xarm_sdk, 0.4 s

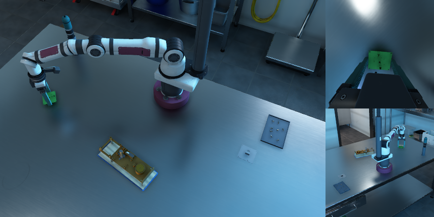R 278 -503 23, -1 -1 -100, -73 -68 1, 67. Camera 804 348 1128, -52 -25 -82, -44 90 0
arm.set_servo_cartesian([278.4, -503.2, 22.9, 179.5, -0.1, -47.0])
arm.set_gripper_position(709)

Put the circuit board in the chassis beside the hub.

arm.set_servo_cartesian([303.1, -472.3, 42.7, 179.5, -0.2, -37.6])
arm.set_gripper_position(603)
